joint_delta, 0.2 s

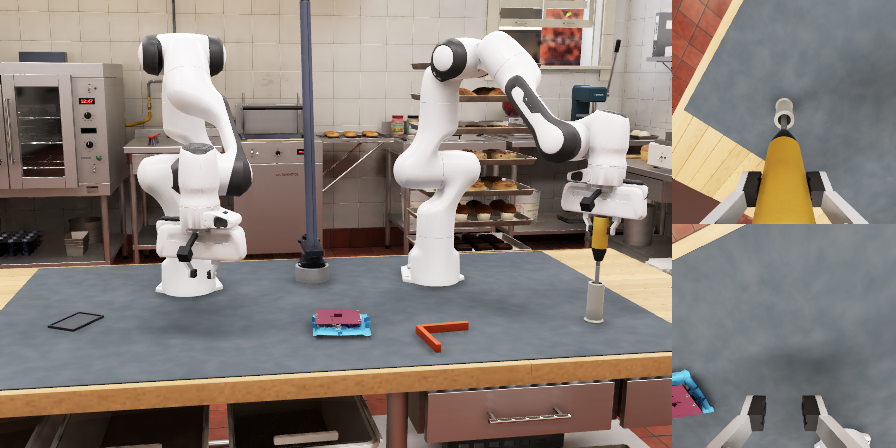R joints 11 -1 -4 148 0 34 27, 500 -310 170, 0 0 -100, -34 -94 0, 30. L joints -3 1 -33 133 5 46 -91, 477 654 239, 4 -4 -100, -78 -63 0, 37. Camera 2123 -259 612, -97 15 -20, 15 99 0

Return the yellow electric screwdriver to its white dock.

L497535504513531460476490
